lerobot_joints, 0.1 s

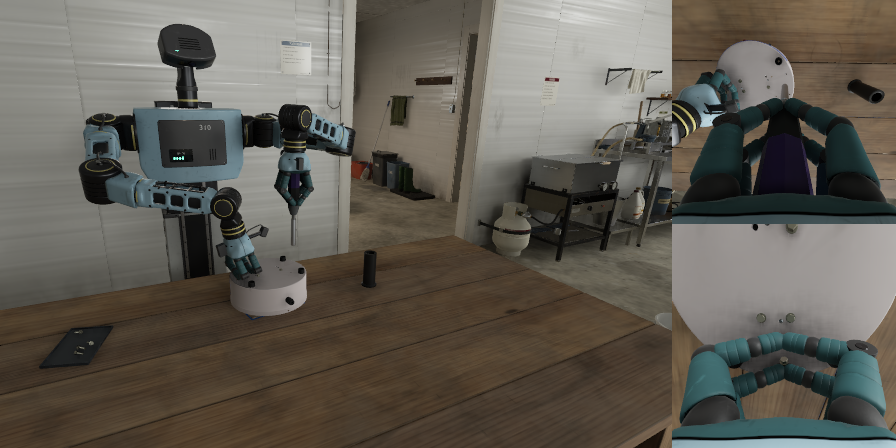R joints 71 7 -89 74 -102 74 -125, 466 67 851, -3 19 -98, 98 20 0, 0, tips 19 -6 107, 19 5 106, -19 6 107, -19 -5 107. L joints 80 55 -67 112 -88 106 147, 436 215 1049, -2 -3 -100, -1 100 -3, 1, tips 19 8 129, 19 -9 129, -19 -8 129, -19 9 129. Torso joints 718. Base. Camera 1443 -146 1320, -86 42 -30, 43 90 2
{"right_j1.pos": 70.5, "right_j2.pos": 7.2, "right_j3.pos": -89.4, "right_j4.pos": 73.6, "right_j5.pos": -102.1, "right_j6.pos": 73.6, "right_j7.pos": -125.0, "right_grip.pos": 0, "right_thumb_x.pos": 18.6, "right_thumb_y.pos": -6.2, "right_thumb_z.pos": 106.7, "right_index_x.pos": 18.6, "right_index_y.pos": 4.7, "right_index_z.pos": 105.9, "right_middle_x.pos": -18.6, "right_middle_y.pos": 5.5, "right_middle_z.pos": 106.9, "right_ring_x.pos": -18.6, "right_ring_y.pos": -5.5, "right_ring_z.pos": 107.1, "left_j1.pos": 79.8, "left_j2.pos": 54.5, "left_j3.pos": -66.5, "left_j4.pos": 111.6, "left_j5.pos": -88.3, "left_j6.pos": 105.9, "left_j7.pos": 147.1, "left_grip.pos": 1, "left_thumb_x.pos": 19.2, "left_thumb_y.pos": 8.3, "left_thumb_z.pos": 128.7, "left_index_x.pos": 18.6, "left_index_y.pos": -8.9, "left_index_z.pos": 129.5, "left_middle_x.pos": -18.6, "left_middle_y.pos": -7.9, "left_middle_z.pos": 129.0, "left_ring_x.pos": -18.6, "left_ring_y.pos": 8.8, "left_ring_z.pos": 129.1, "t1.pos": 718.4, "forward.pos": 0.0, "left.pos": 0.0, "turn_left.pos": 0.0}

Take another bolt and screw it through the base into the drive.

{"right_j1.pos": 70.5, "right_j2.pos": 7.2, "right_j3.pos": -89.5, "right_j4.pos": 73.6, "right_j5.pos": -102.2, "right_j6.pos": 73.5, "right_j7.pos": -125.0, "right_grip.pos": 8, "right_thumb_x.pos": 18.6, "right_thumb_y.pos": -14.2, "right_thumb_z.pos": 108.7, "right_index_x.pos": 18.6, "right_index_y.pos": 13.7, "right_index_z.pos": 108.9, "right_middle_x.pos": -18.6, "right_middle_y.pos": 13.6, "right_middle_z.pos": 108.9, "right_ring_x.pos": -18.6, "right_ring_y.pos": -13.5, "right_ring_z.pos": 109.1, "left_j1.pos": 79.9, "left_j2.pos": 54.5, "left_j3.pos": -66.5, "left_j4.pos": 111.6, "left_j5.pos": -88.3, "left_j6.pos": 106.0, "left_j7.pos": 147.2, "left_grip.pos": 0, "left_thumb_x.pos": 18.1, "left_thumb_y.pos": -3.2, "left_thumb_z.pos": 123.3, "left_index_x.pos": 18.6, "left_index_y.pos": 14.1, "left_index_z.pos": 116.4, "left_middle_x.pos": -18.6, "left_middle_y.pos": 13.2, "left_middle_z.pos": 117.0, "left_ring_x.pos": -18.6, "left_ring_y.pos": -13.1, "left_ring_z.pos": 116.9, "t1.pos": 718.5, "forward.pos": -0.1, "left.pos": 0.0, "turn_left.pos": 0.0}
